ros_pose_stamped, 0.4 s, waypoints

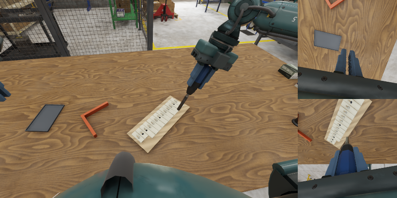R 410 -219 219, -9 36 -93, -14 -93 -34, 28. L 423 337 244, 0 -1 -100, -98 18 0, 7. Base. Camera 109 -13 489, 68 -12 -72, -17 -99 0
right_pose: {position: {x: 0.4102, y: -0.2189, z: 0.2190}, orientation: {x: -0.980, y: 0.060, z: 0.057, w: 0.178}}
right_gripper: {position: 0.0284}
left_pose: {position: {x: 0.4230, y: 0.3367, z: 0.2439}, orientation: {x: 0.640, y: -0.769, z: 0.004, w: 0.002}}
left_gripper: {position: 0.0074}
base: {forward: 0.0000, left: 0.0000, turn_left: 0.000}

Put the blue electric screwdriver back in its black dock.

right_pose: {position: {x: 0.4209, y: -0.3178, z: 0.2514}, orientation: {x: -0.973, y: 0.174, z: 0.062, w: 0.136}}
right_gripper: {position: 0.0001}
left_pose: {position: {x: 0.4228, y: 0.3365, z: 0.2442}, orientation: {x: 0.640, y: -0.769, z: 0.004, w: 0.002}}
left_gripper: {position: 0.0087}
base: {forward: 0.0000, left: 0.0001, turn_left: 0.000}
